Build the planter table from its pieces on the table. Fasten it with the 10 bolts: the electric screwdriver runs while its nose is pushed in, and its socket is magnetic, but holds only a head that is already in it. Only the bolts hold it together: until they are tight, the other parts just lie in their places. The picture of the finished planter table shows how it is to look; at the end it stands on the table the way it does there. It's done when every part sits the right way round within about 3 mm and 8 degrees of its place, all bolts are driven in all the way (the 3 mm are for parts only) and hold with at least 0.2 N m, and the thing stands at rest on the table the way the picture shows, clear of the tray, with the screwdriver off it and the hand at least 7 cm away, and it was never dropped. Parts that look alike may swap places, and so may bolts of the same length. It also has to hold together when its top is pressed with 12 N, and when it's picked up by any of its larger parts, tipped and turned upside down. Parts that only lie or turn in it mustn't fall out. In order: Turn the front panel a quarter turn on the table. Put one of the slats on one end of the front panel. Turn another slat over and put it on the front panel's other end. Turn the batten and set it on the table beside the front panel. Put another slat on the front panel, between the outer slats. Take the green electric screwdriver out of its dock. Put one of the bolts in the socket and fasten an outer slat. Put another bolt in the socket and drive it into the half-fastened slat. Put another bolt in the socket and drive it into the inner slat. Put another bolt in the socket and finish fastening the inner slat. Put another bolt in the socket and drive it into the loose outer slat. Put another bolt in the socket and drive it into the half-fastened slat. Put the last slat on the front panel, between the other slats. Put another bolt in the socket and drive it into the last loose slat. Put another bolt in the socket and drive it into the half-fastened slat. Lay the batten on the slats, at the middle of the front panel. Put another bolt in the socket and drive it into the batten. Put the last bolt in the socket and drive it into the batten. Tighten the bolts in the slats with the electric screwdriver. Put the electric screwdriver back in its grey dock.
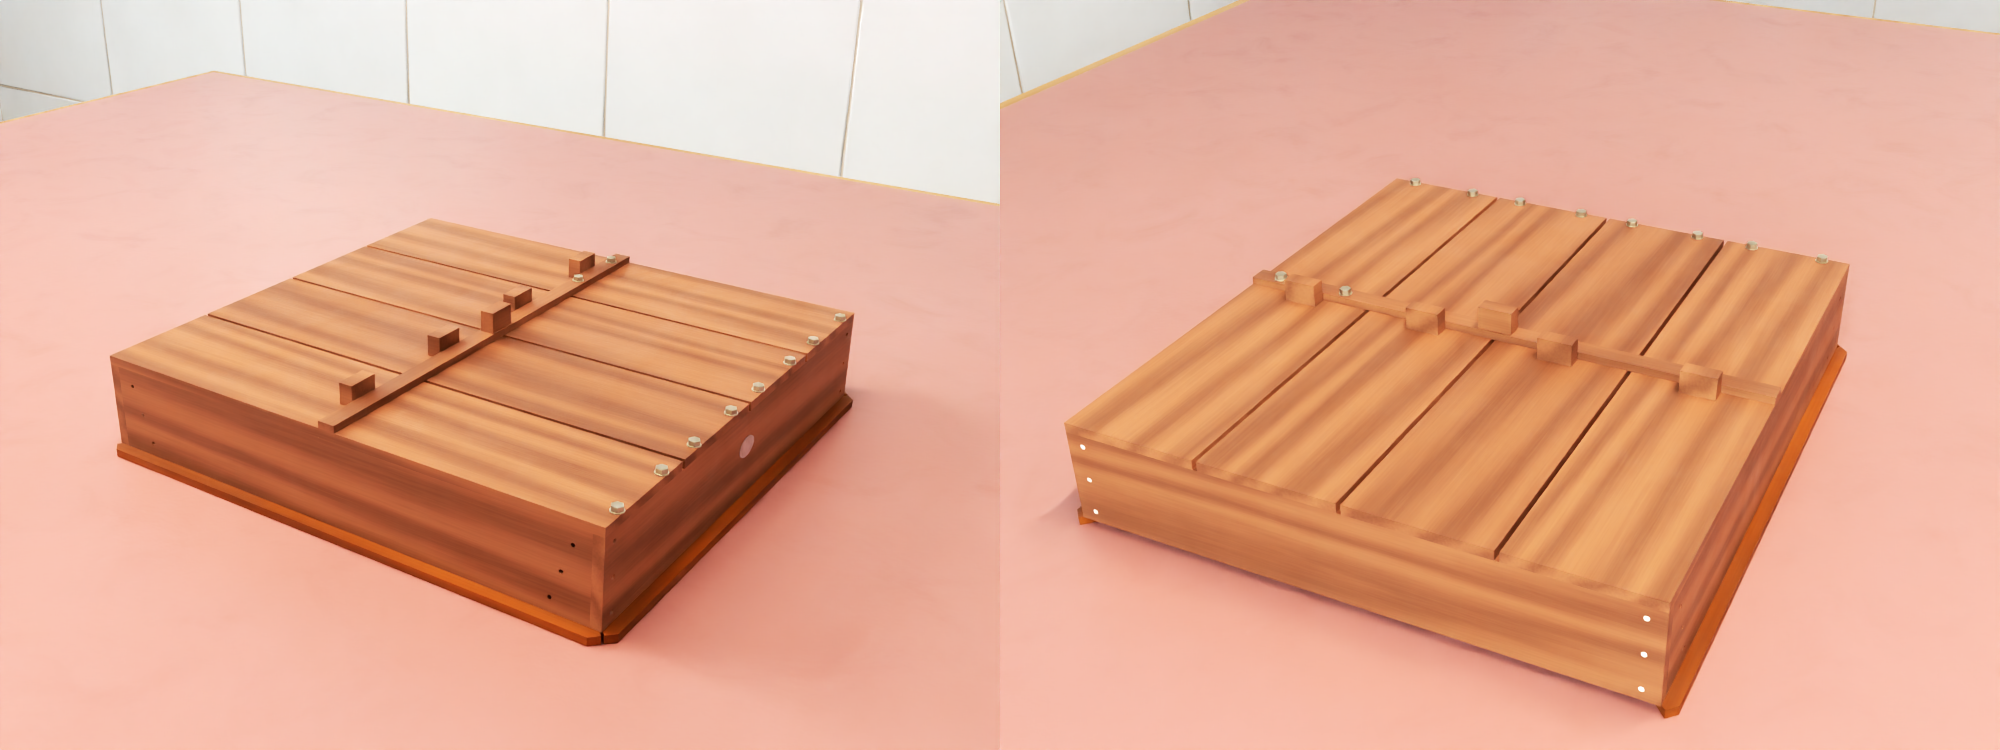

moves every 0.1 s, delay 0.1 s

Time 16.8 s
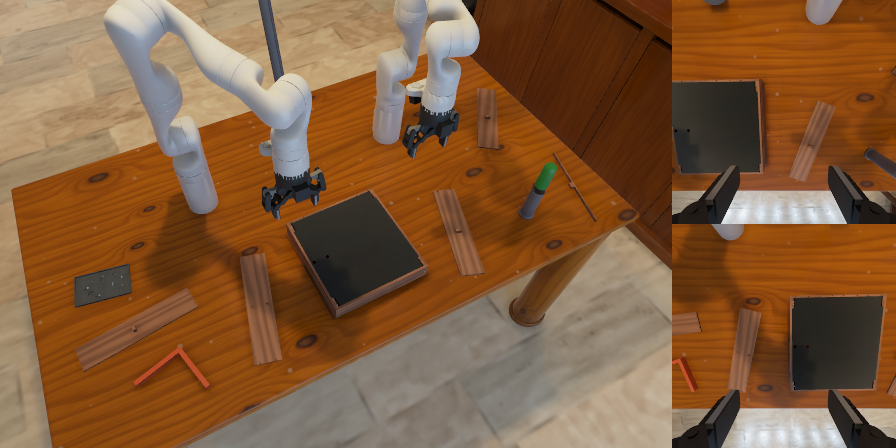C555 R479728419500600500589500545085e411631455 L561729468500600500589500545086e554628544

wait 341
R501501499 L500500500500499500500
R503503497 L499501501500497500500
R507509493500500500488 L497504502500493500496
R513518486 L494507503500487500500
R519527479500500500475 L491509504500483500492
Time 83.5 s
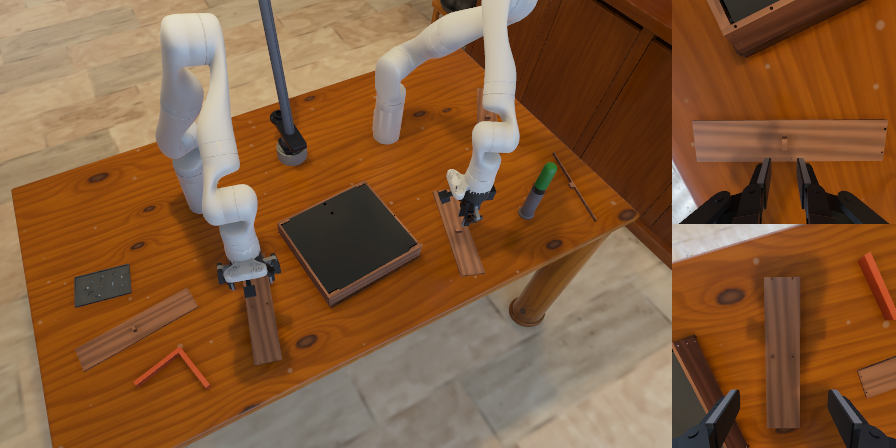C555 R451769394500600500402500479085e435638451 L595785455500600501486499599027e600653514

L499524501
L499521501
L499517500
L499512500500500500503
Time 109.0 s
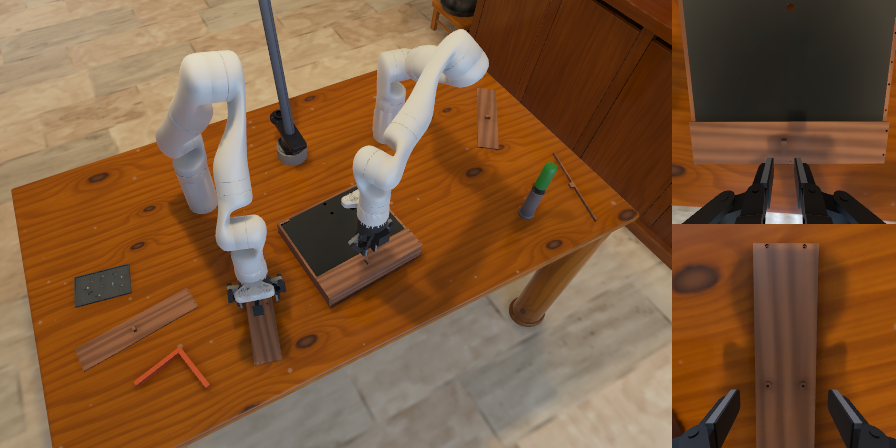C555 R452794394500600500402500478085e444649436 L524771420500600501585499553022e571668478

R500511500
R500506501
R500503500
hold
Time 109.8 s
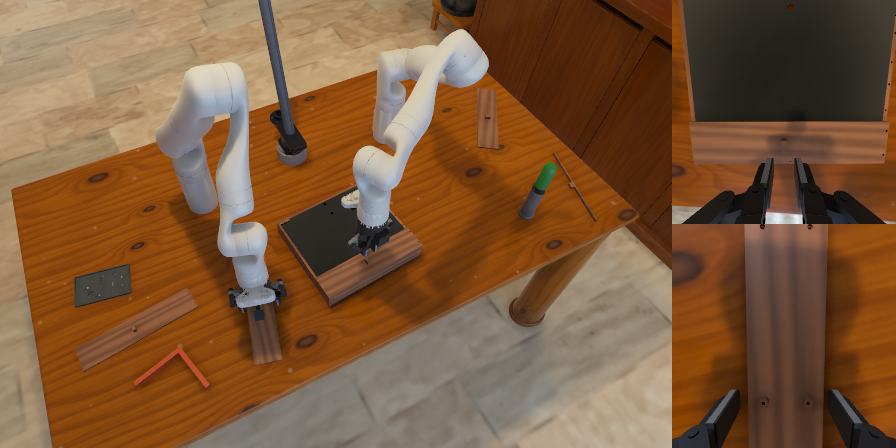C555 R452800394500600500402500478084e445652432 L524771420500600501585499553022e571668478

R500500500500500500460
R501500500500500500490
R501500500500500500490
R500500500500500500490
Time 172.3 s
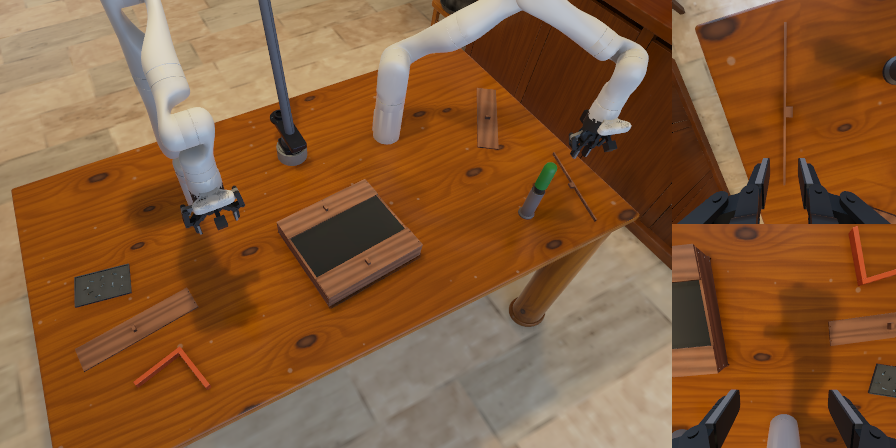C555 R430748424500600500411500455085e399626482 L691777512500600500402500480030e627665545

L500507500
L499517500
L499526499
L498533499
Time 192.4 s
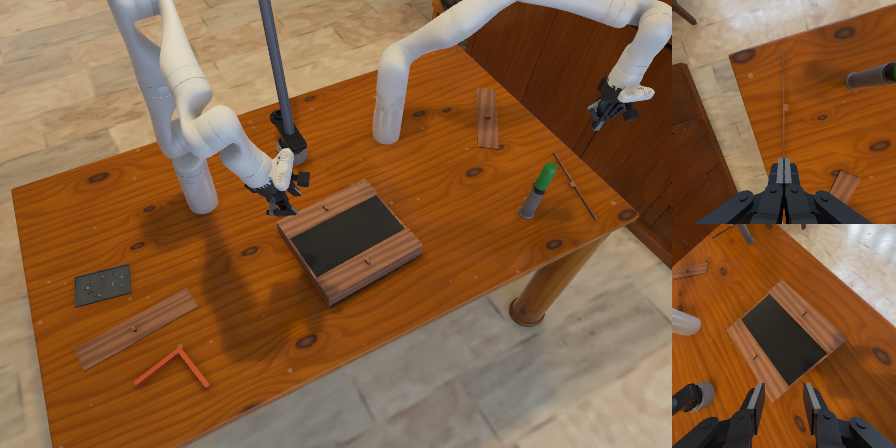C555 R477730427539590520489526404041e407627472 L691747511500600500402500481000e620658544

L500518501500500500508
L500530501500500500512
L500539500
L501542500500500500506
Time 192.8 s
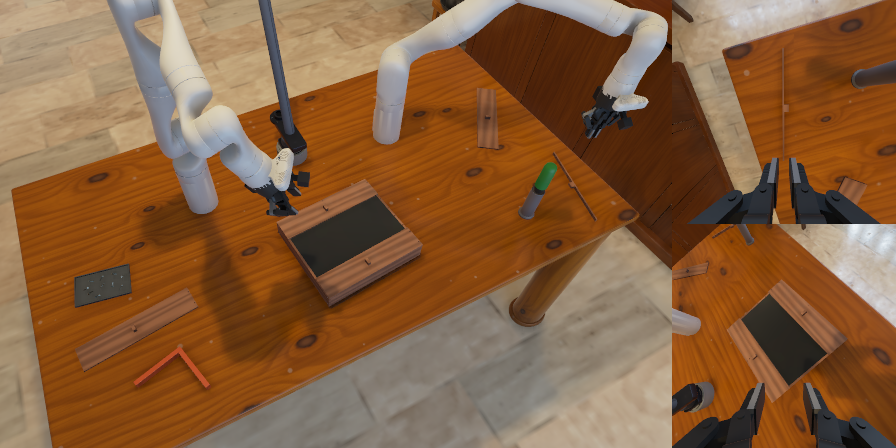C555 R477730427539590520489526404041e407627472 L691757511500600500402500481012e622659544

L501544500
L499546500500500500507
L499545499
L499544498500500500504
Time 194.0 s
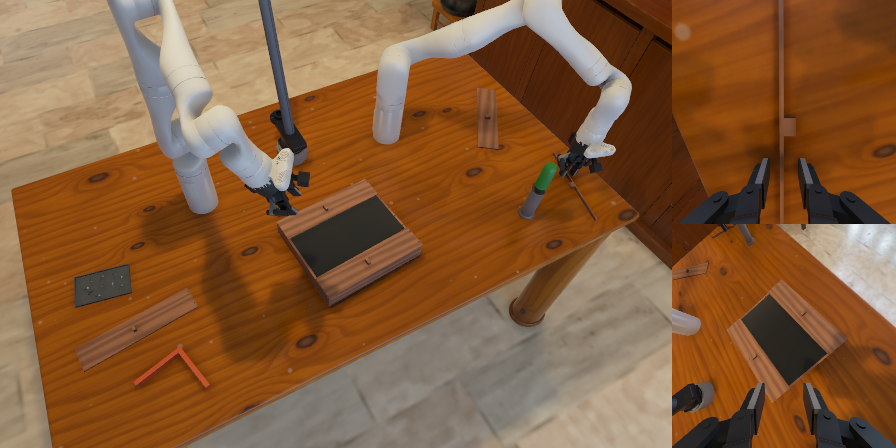C555 R477730427539590520489526404041e407627472 L691800512499600501402499480030e634675541

hold
L500500500500500500470
hold
hold
hold
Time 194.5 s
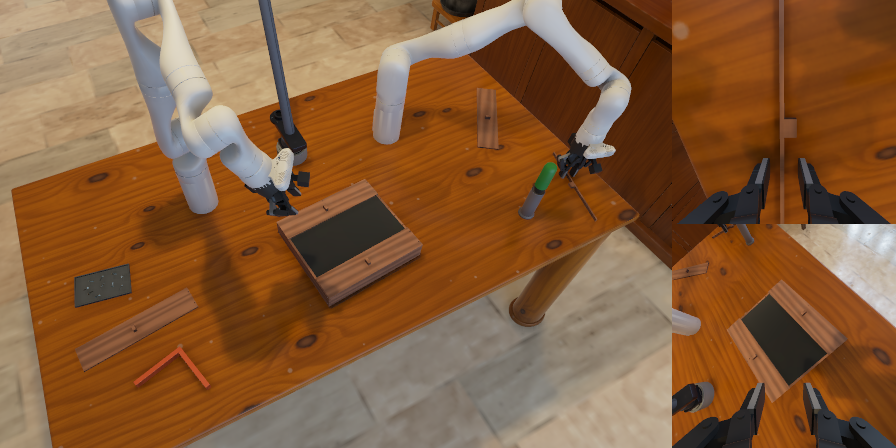C555 R477730427539590520489526404041e407627472 L691800512499600501402499480030e634675541

hold
hold
hold
L500500500
hold
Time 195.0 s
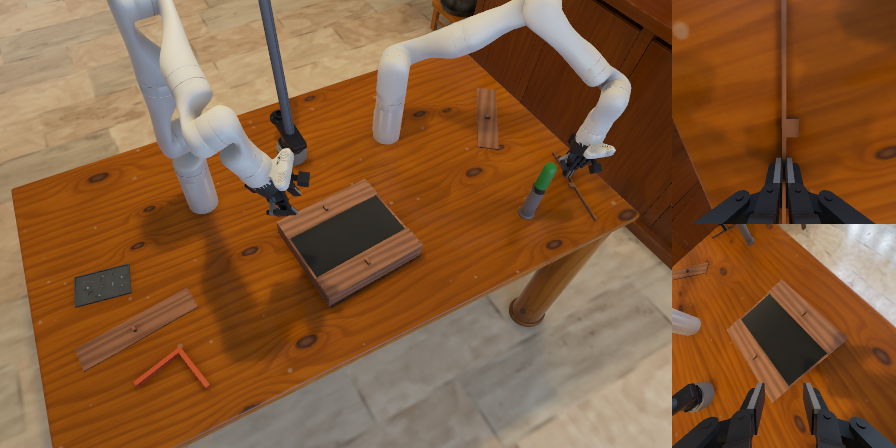C555 R477730427539590520489526404041e407627472 L691800512499600501402499480003e634675541

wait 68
R500500500500500500511
R502499500500499499500 L500498500
R505498501500498498506 L500496500
R513495501499494495500 L501487500
R524491502497488491489 L501477500
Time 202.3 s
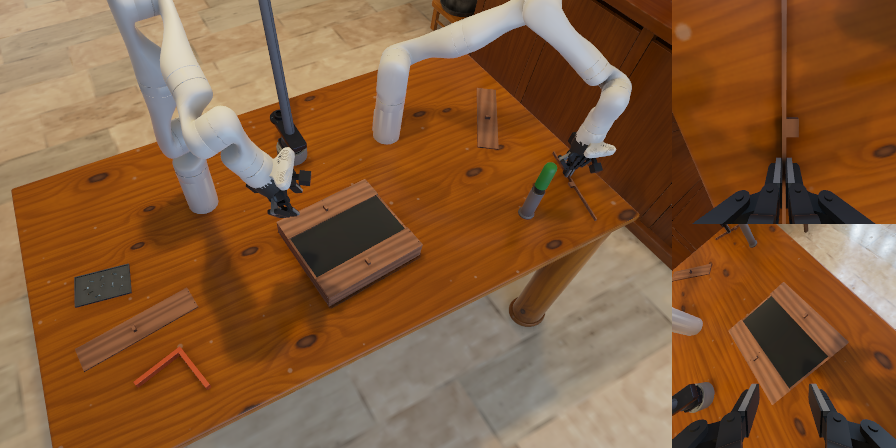C555 R479730428541589521492526404052e407627472 L691799512499600501402499480003e634675541

R532488502496485488500 L502467500
R535487503495484486494 L500463501
R536487503495484485500 L500461501
R536486504495484485496 L500460500
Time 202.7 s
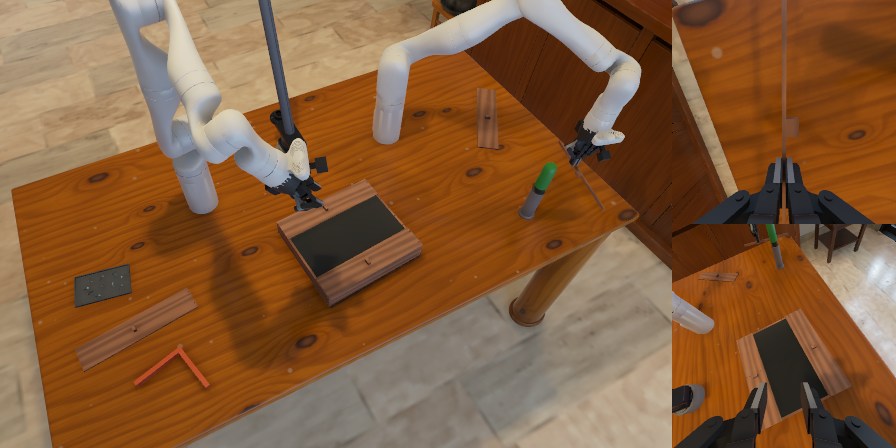C555 R493724429551582525518518403036e410628468 L691784512500600501402500481003e630669542

R534487504494484485500 L499460500
R533487503494486485500 L500460499
R525490502495490488500 L500459499
R515494502497494493500 L500460500
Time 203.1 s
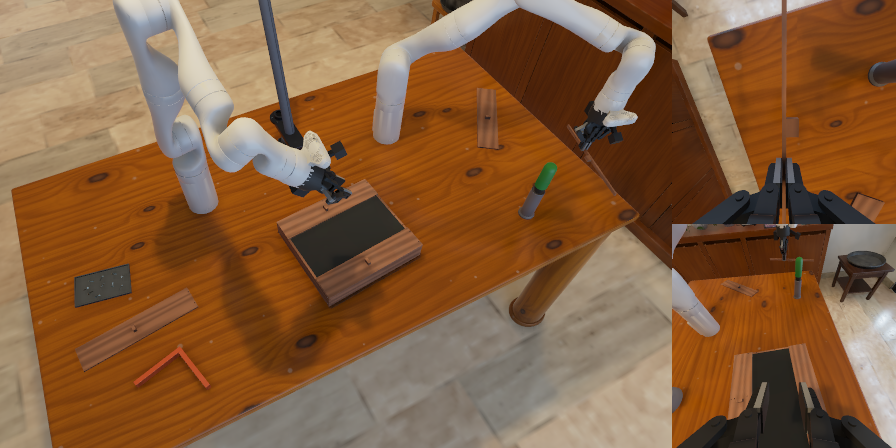C555 R507719430561573531541504409032e414630462 L691766512500600500402500480003e625662543

R506497501499497496500 L500460500
R502500500500499498503 L499461500
R500500500500500499503 L499461500
R500500501500500500495 L501460500
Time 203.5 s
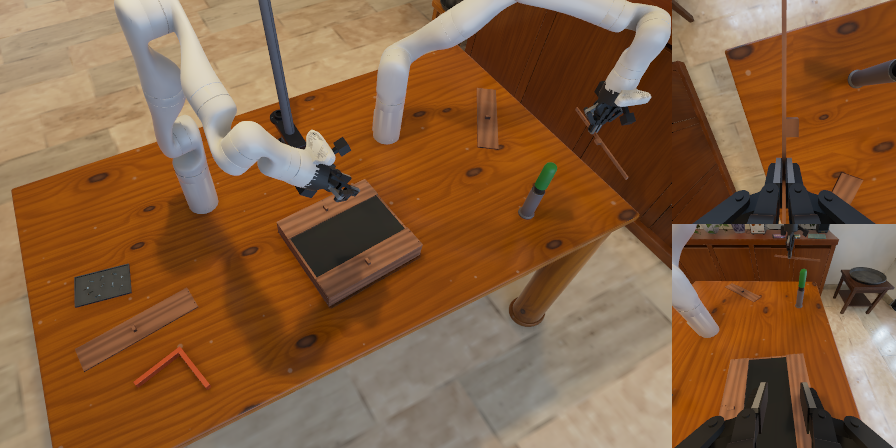C555 R510718430564570532545499411035e415630461 L691749512500600500402500480003e621658544

L497463498
L490468496
L479477493500499500500e484485503
L467486490500497500500
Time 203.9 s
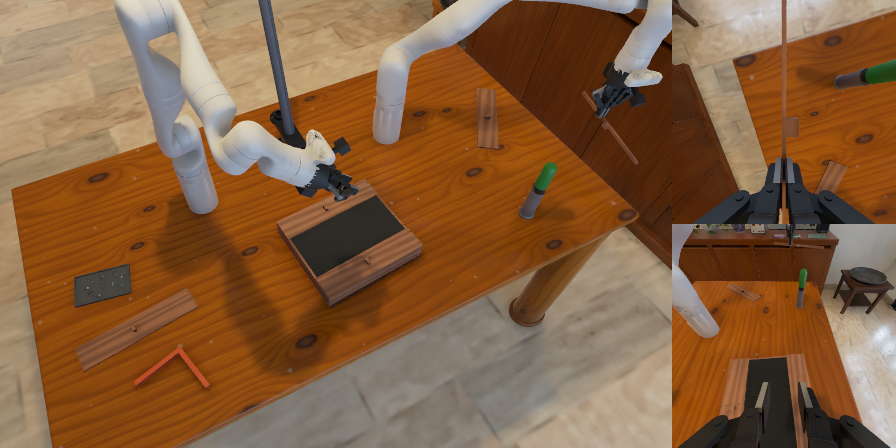C555 R510718430563570532546499411030e415630461 L688734511500600500402500480003e618656543

L457494486500497500500
L451499483500497500500
L450501483500497500500
L451501483500497500500
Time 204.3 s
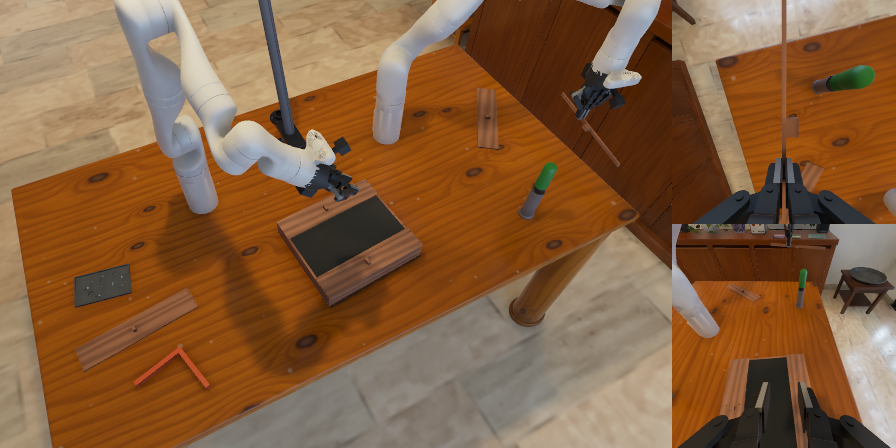C555 R510718430563570532546499411030e415630461 L669732505500600500403500475003e604645544

L452500484500497501500
L451500484500497501500
L450500484500497500500
L449500483500497500500
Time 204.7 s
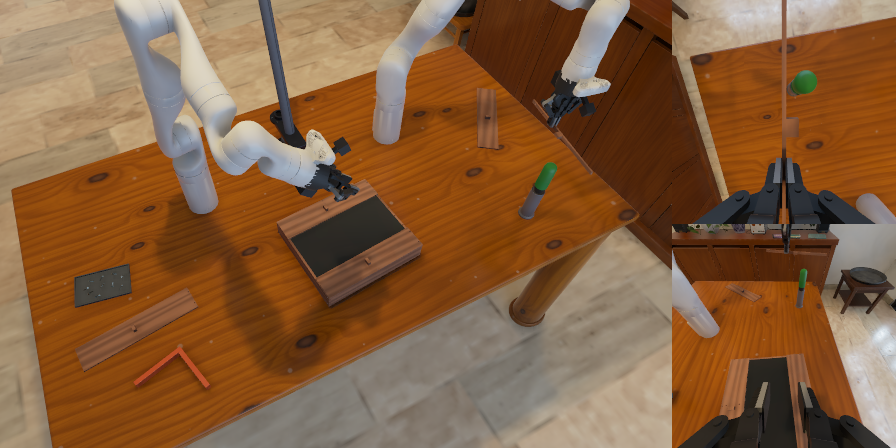C555 R510718430563570532546499411030e415630461 L648732498499600500404500471003e589636545

L449499484500497500500
L450499485500497500500
L450499484500498500500
L450499483500498501500
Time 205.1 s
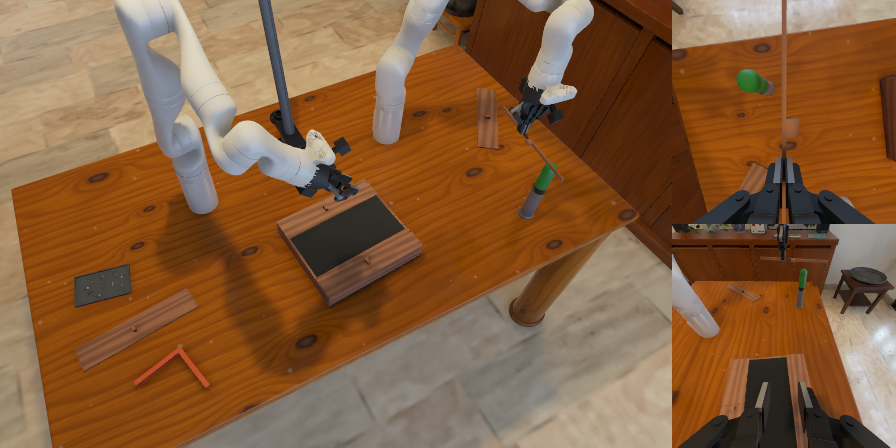C555 R510718430563570532546499411030e415630461 L626732491500600501406500467003e575631546

L451500483500497501500
L452501483500497500500
L451502484499497500500
L449500484499497500500
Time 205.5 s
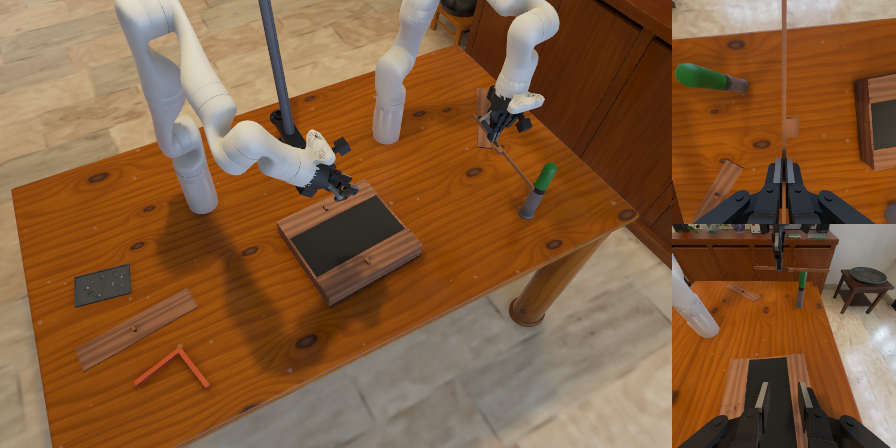C555 R510718430563570532546499411030e415630461 L604732484500600501407500463003e566629547

L450501484500497500500
L451501483500497500500
L452501483500497501500
L451501483499497502500
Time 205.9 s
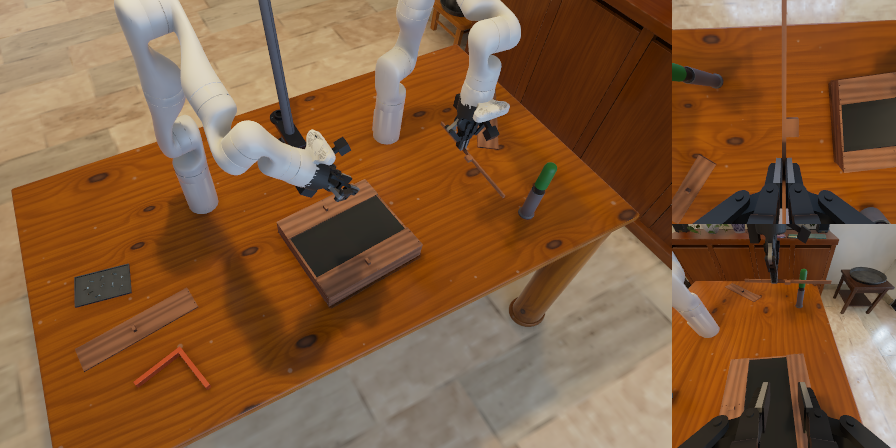C555 R510718430563570532546499411030e415630461 L583733477500600500409500458003e560628547

L451501482498498505500
L451500481495499509500
L450499478493499514500e503500501
L450499477491499518500
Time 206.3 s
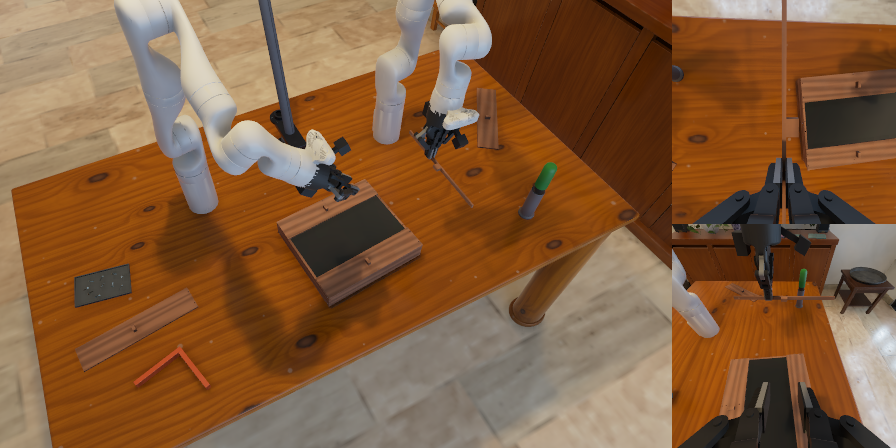C555 R510718430563570532545499411030e415630461 L561733469491600496411490456003e558628546

L452499476489500521500
L454499475488500522500
L456500474488500522500
L458501475489500521500
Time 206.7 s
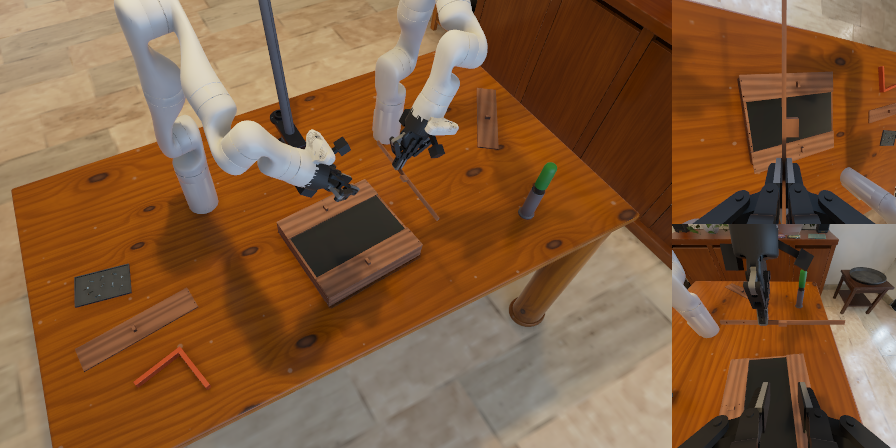C555 R510718430563570532545499411030e415630461 L539733459463591482419459459003e560628545

L461500476490499520500
L465499479490499518500
L474499484492499513500e522506490
L486499491495499508500
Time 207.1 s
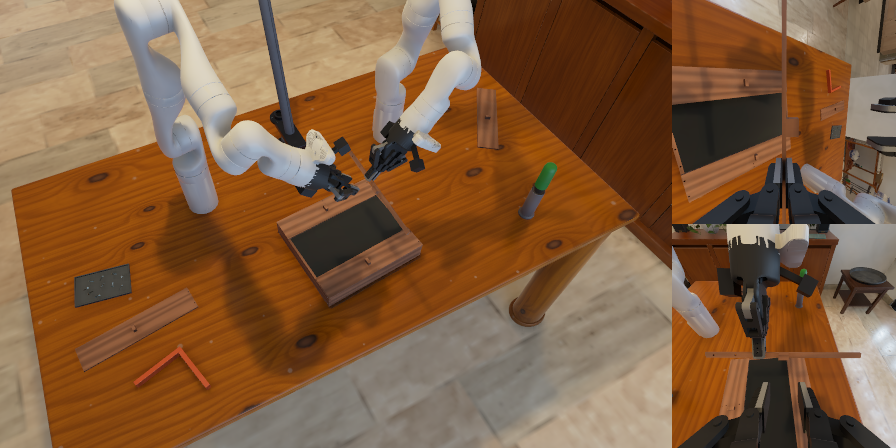C555 R510718430563570532545499411030e415630461 L522733449441575471433434466003e568630540

L495499496
L500500498499500502500
hold
hold
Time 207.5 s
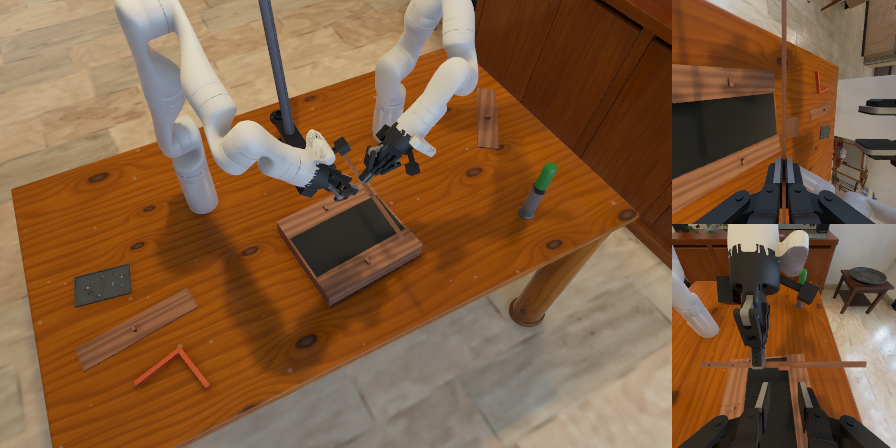C555 R510718430563570532545499411030e415630461 L520733448437571468437429468003e572631538

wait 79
R501501501
R504504502
R509510505
R512516507
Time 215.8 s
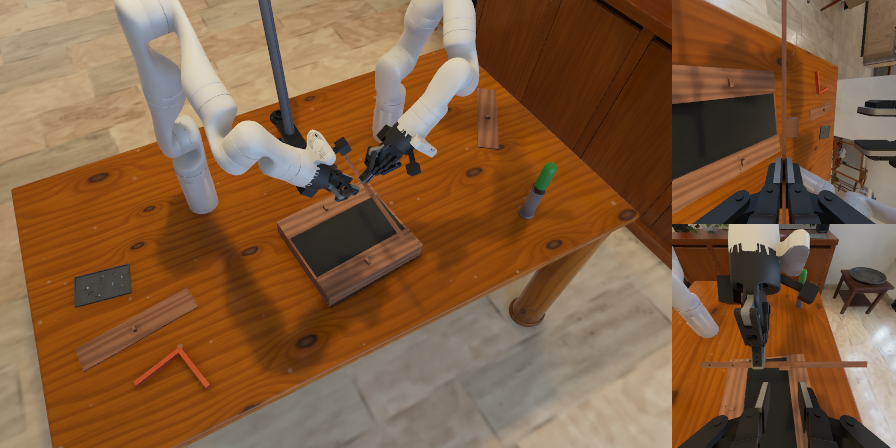C555 R511719431564570532545499411030e415630461 L520733448437571468437429468003e573632538

R515518508
R516517507
R514516507
R510513505
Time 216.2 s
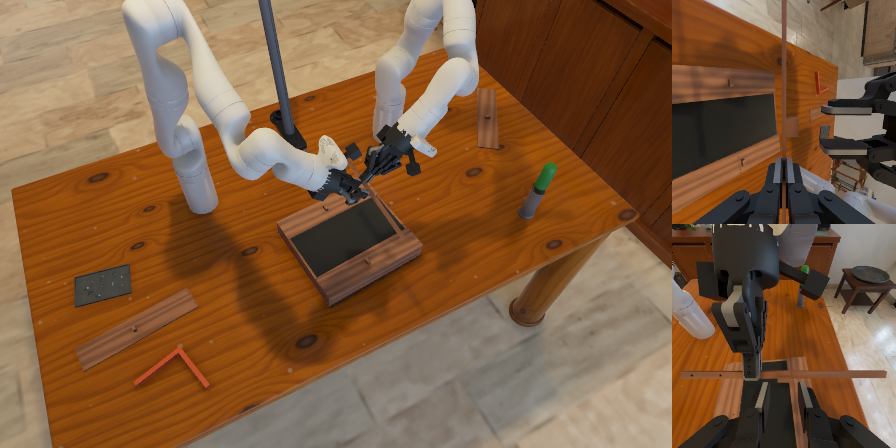C555 R517726434563570532546500411030e419632457 L520733448437571468437429468003e573632538

R508510503
R506507503
R504504502
hold
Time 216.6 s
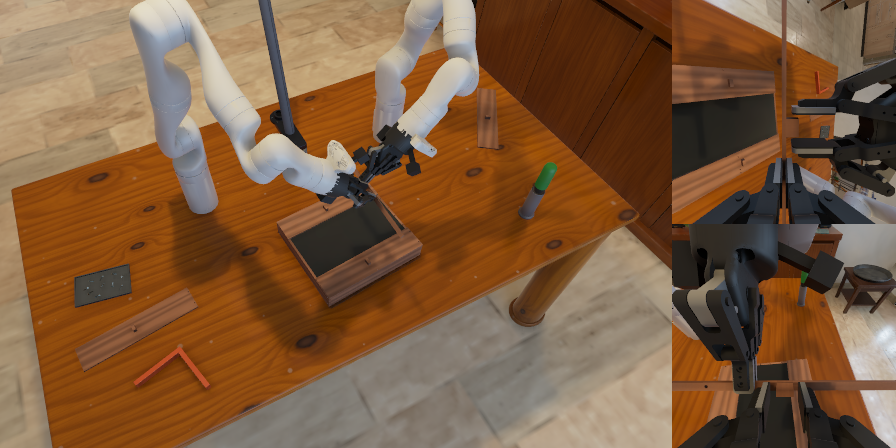C555 R521731435563570532546500411030e422633455 L520733448437571468437429468003e573632538

hold
R500500500500500500470
hold
hold
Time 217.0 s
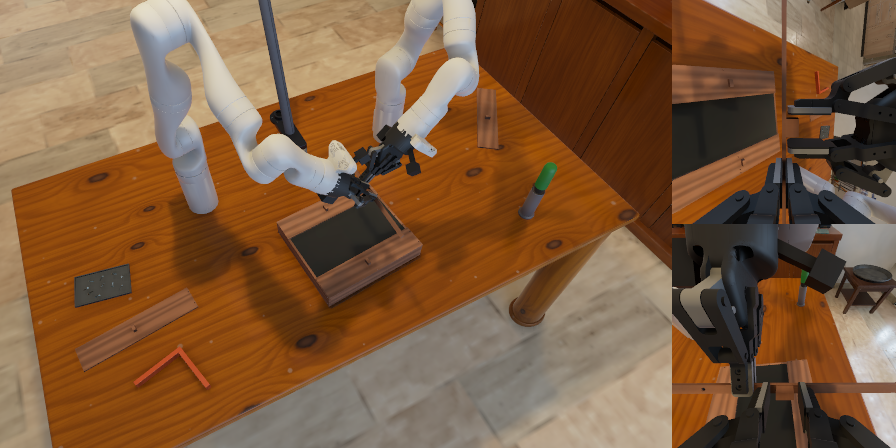C555 R521731436563570532546500411030e422633455 L520733448437571468437429468003e573632538

hold
hold
hold
hold
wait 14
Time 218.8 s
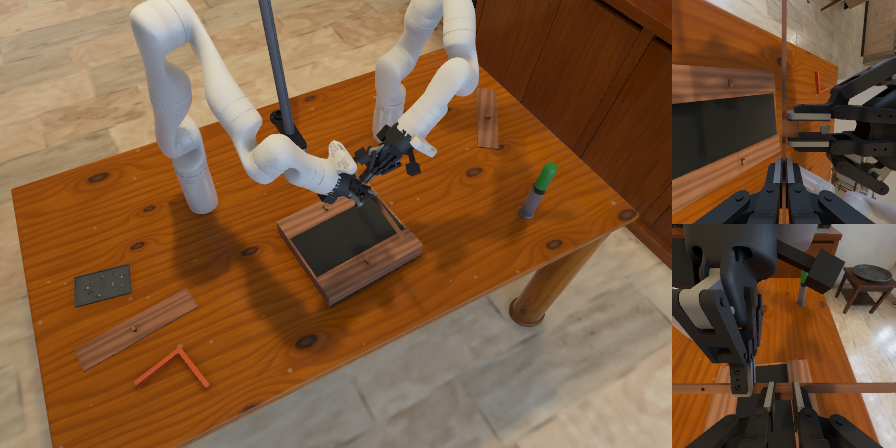C555 R521731436563570532546499411017e422633455 L520733448437571468437429468003e573632538

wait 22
L500499500500500500504
hold
L500500500500500500514
L500500500499500500504
hold
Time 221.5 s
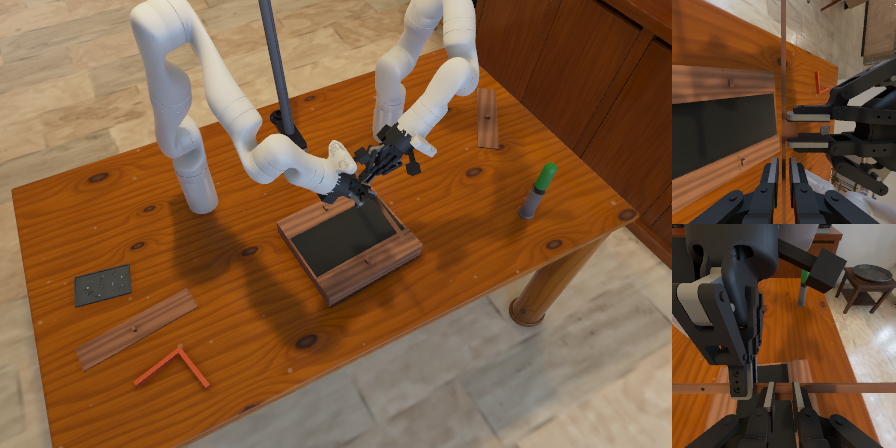C555 R521731436563570532546500411017e422633455 L520733448437571468437429468022e573632538

L500500500500500500504
hold
hold
hold
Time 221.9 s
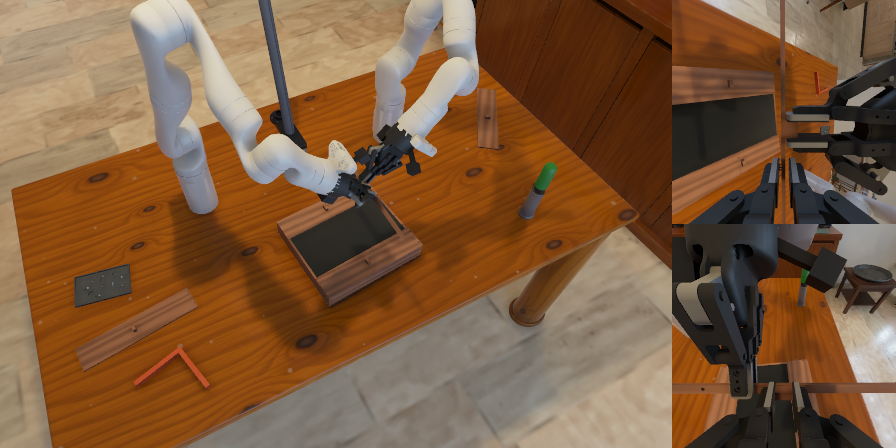C555 R521731436563570532546500411017e422633455 L520733448437571468437429468014e573632538

hold
L500499501500500500507
L503496502
L507492504
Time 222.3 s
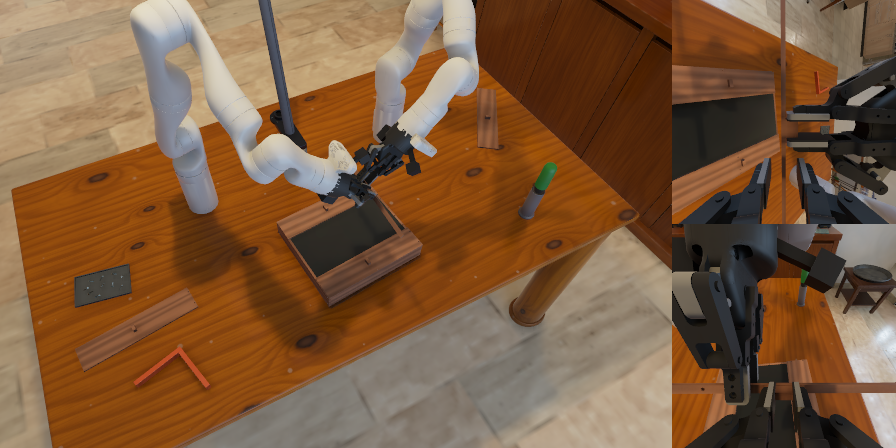C555 R521731436563570532546500411017e422633455 L520732448437571468437429468029e572631538

L513487506
L518483510501500500500
R499501499499500502500 L524486517502499499500
R498503499498500504500 L528493523504497498504
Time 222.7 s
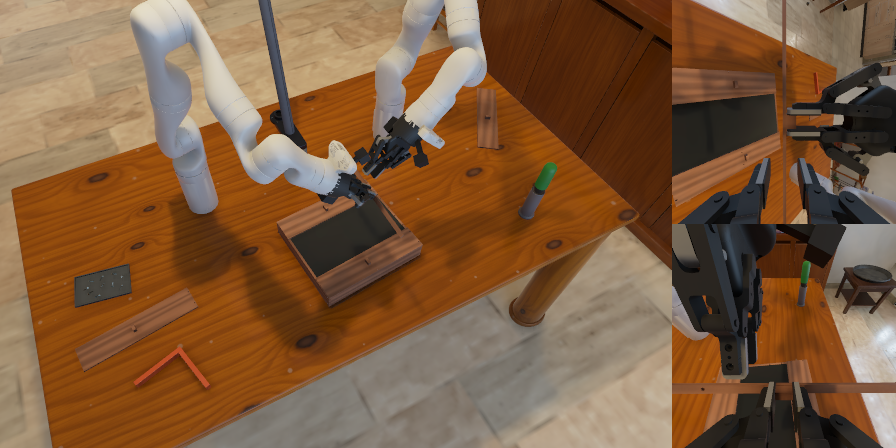C555 R521731436563570532546500411017e422633455 L525727451437571468437429468029e569630544

R496507498496500508500 L532504526506496498500
R494510497493500512500 L536513527508495497500
R492512495492500516500 L540520522509494497496
R492513494491500517500 L543522515510493496500
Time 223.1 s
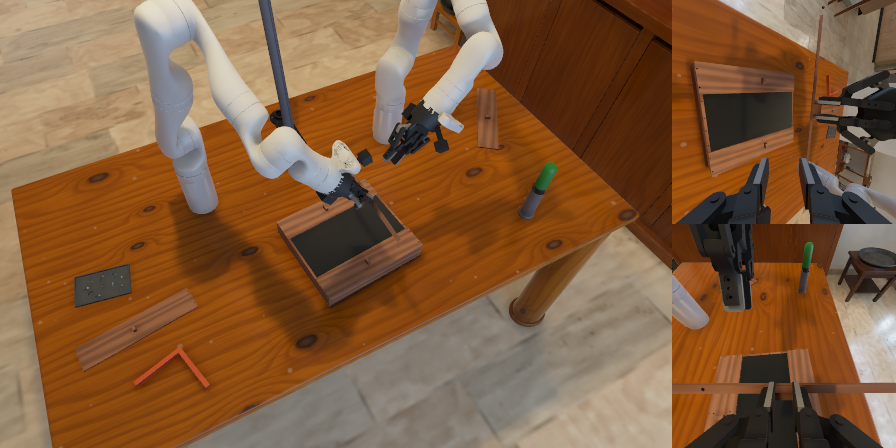C555 R519734435555579528546500411017e424633457 L539728461442575470437435459033e564628550

R491516494490500519500 L546522510510492495500
R491516495490500519500 L547519508509493495500
R489516494489500520500e527507512 L548518508508493495500
R485517492489500520500 L548519510508493495500
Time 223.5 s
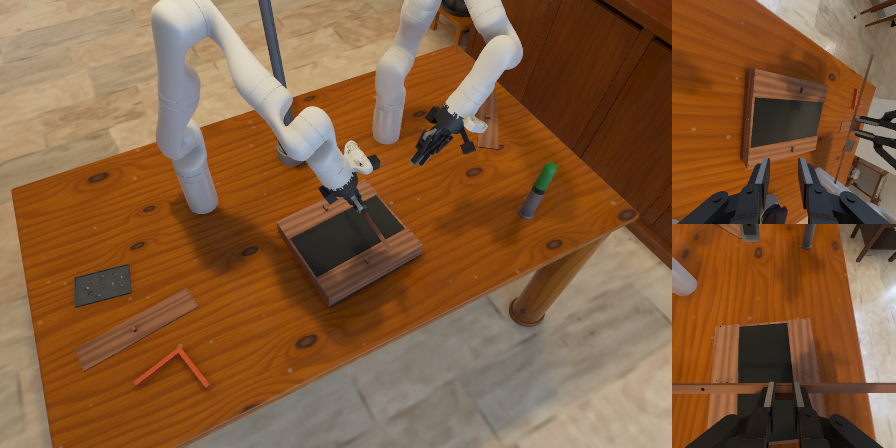C555 R515740432532593517546500411017e431634461 L558736466450582474438445444030e570629547

R481519491490499519500 L547516513507494496500
R477521489491499516500 L547515517506494496500
R471523487494499511500 L547514519505494496500
R465523484496499507500 L547513521505495496500
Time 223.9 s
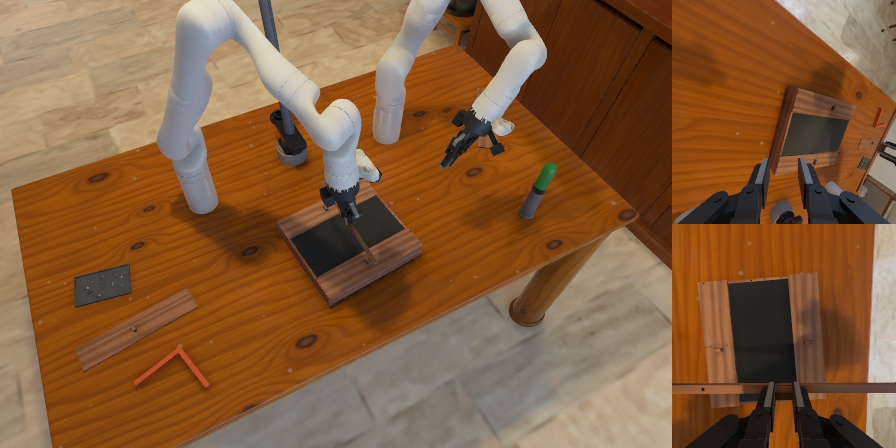C555 R508748428506600503546500411017e441637464 L579744472457587478441454433030e577632545

R461524481 L545513524505495496500
R461524481500499501500 L542513527505495496500
R460524480500498500500 L540513530504495497500
R460523480e491498491 L538512533504495497500e512504508
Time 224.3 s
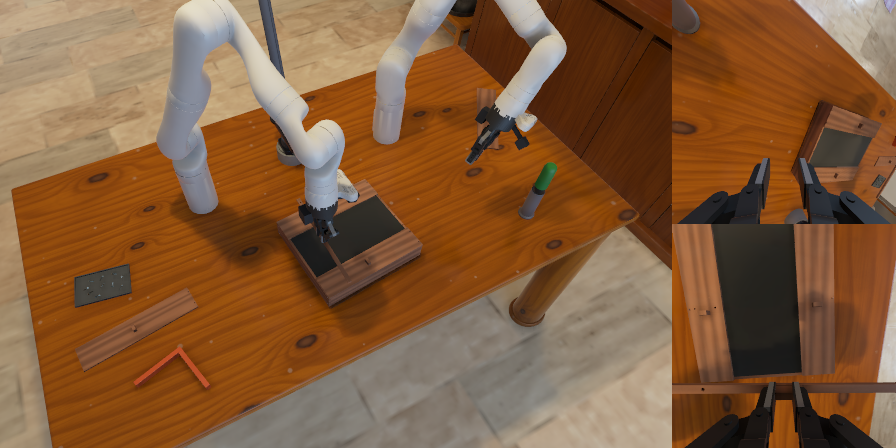C555 R492758421500600500548500412017e439637461 L599749482463591481445462426030e583634545

R460522480500499500500 L537511535504495496500
R461523480500499500500 L536512536504495496500
R462523480500498500500 L534512538504495497500
R463522480 L530511539504495497500
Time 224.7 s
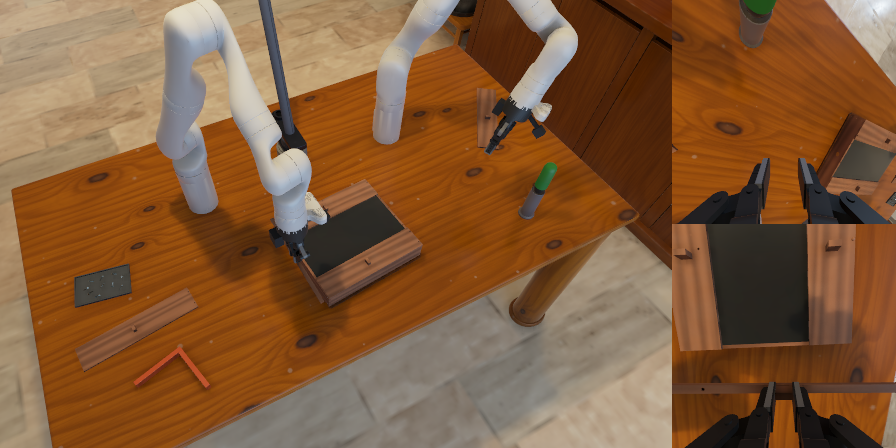C555 R474768412500600501550501413017e436637456 L615754497469594484449469420030e588635548

R466523482499499500500 L527511541504495496500
R470525486 L526511544504495496500
R478527490500499500500 L524512545504495497500
R486527493 L522512544504495496500
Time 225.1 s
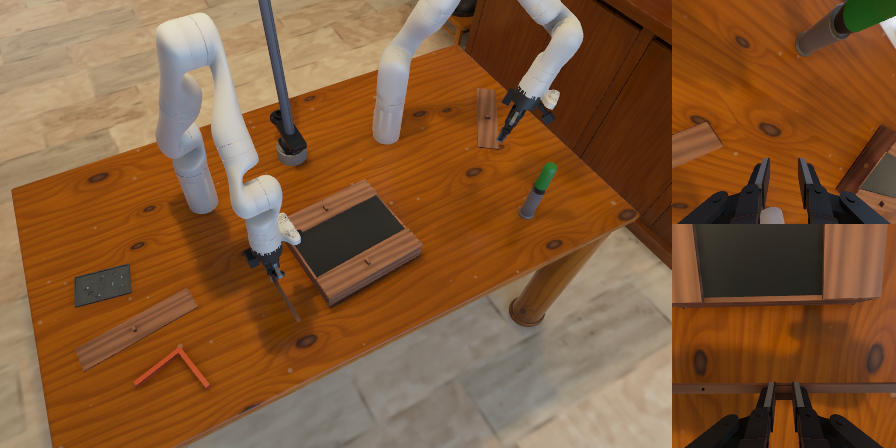C555 R460779405500600500552500414017e433639447 L628759515474596487454476414030e591636552

R494526498 L519513546504495496500
R498522500 L516514549504494496500
R500514500 L512514550504493496500
R500507499 L510514548504494495500
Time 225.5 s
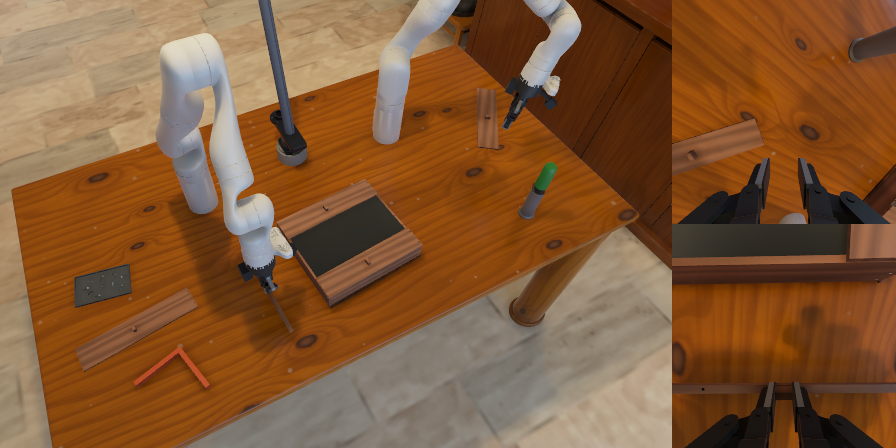C555 R456790403500600501552501415017e436644439 L636765535480598490460483410030e593637557

L508514548504493494500
L504516549504492494500e497499515
L501517549505492494500
Re503500503 L498519546505491493500
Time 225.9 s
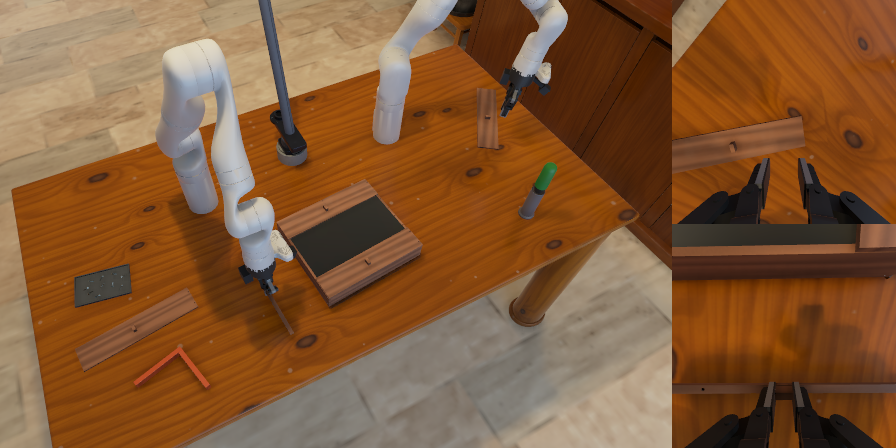C555 R456792403500600500552500415017e437645438 L640772557488599494470491405030e593637563

L496518541504491493500
L496515535503493494500
L497510522503495496500
L498505511502497498500
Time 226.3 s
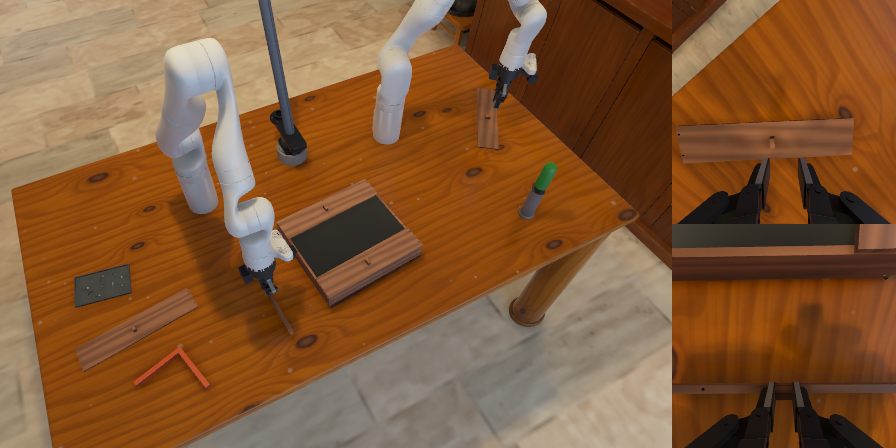C555 R456792403500600500552500415017e437644438 L639780574498600498481498402030e593638568

L499501504
hold
hold
hold
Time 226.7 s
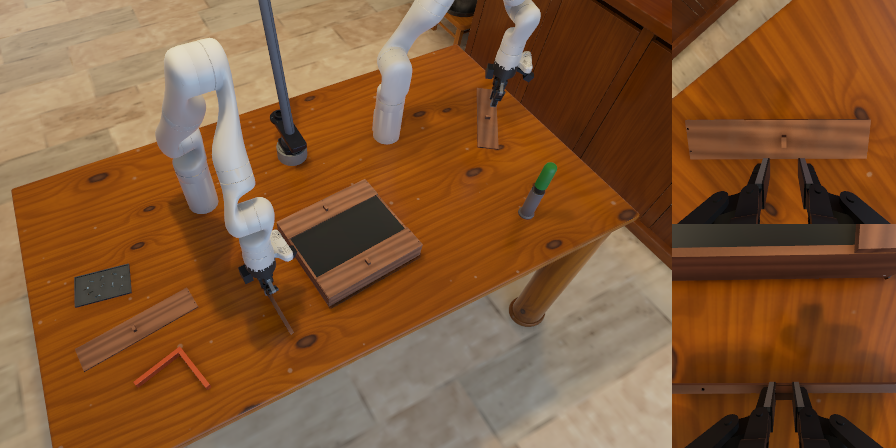C555 R456792403500600500552500415017e437644438 L638781578500600500483500401030e593638568

hold
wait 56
R499502500
R499504500
R500508500
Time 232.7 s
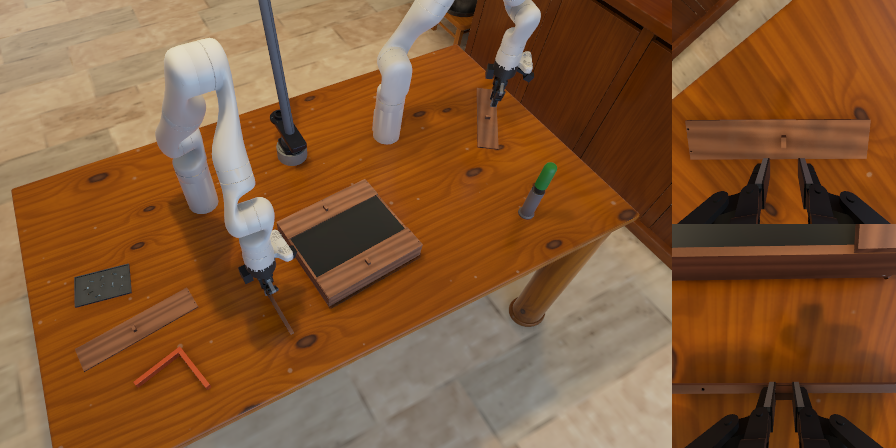C555 R456792403500600500552500415017e438645438 L638781578500600500483500401030e593638568

R501509500
R500511500
R499510499
R499508500
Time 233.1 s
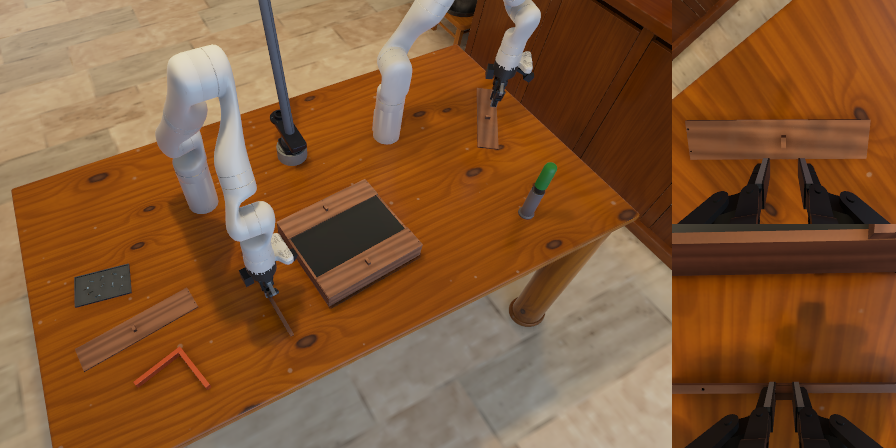C555 R456796403500600500552500415017e439647435 L638781577500600500483500401030e593638568

R500504500
hold
hold
hold
hold
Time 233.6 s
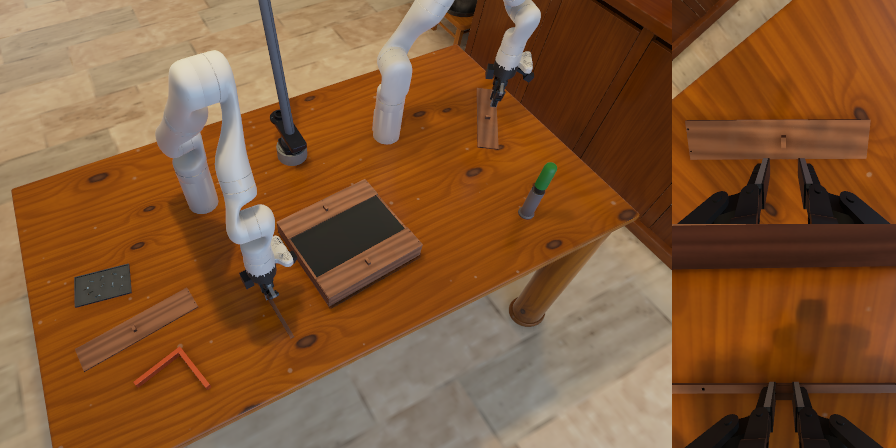C555 R456798403500600500552500415017e440648434 L638781577500600500483500401030e593638568

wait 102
L500502500
L500504500500500500503
L500510500
L501516500500500499493
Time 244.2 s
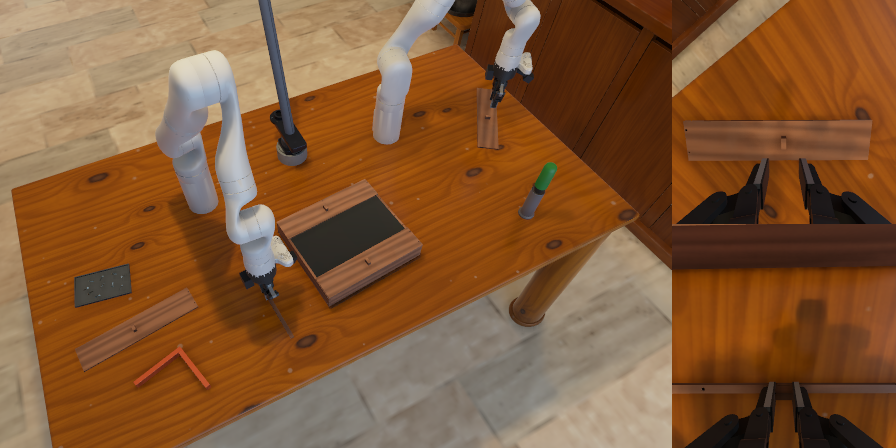C555 R456798403500600500552500415017e440648434 L638782578500600500483500401033e593638568

L499522500
L498524500
L499522500500499500500
L500518500
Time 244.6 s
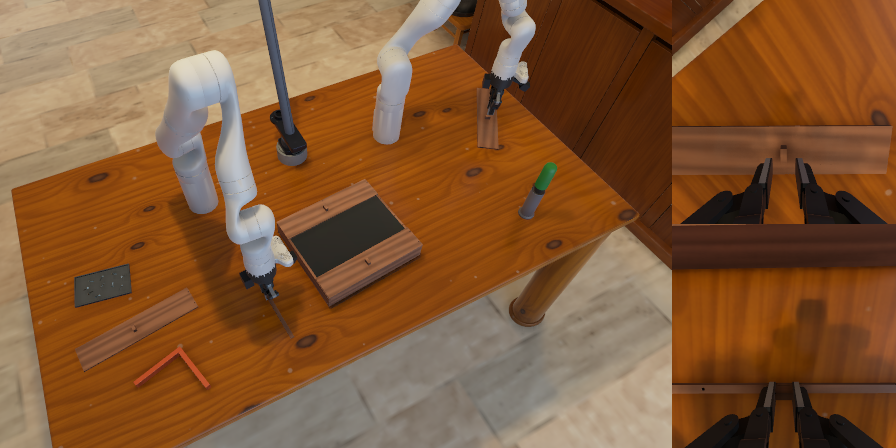C555 R456798403500600500552500415017e440648434 L638792577500600500483500401025e600642570

L500514500
L499511500
L500507500
L500503501
